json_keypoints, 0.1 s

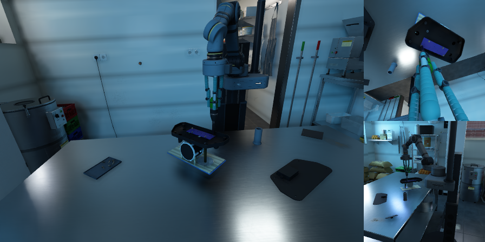R 528 -268 277, -5 1 -100, 37 -93 -3, 35. Base. Camera 1288 -438 512, -93 2 -37, 5 100 -5
{"arm": {"points": [532.9, -269.2, 396.7, 517.3, -242.0, 277.6, 537.8, -293.4, 276.0]}, "base": [0.0, 0.0, 0.000]}

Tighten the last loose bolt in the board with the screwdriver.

{"arm": {"points": [535.9, -269.4, 396.7, 526.7, -259.1, 277.1, 534.1, -277.7, 276.6]}, "base": [0.0, -0.1, 0.000]}
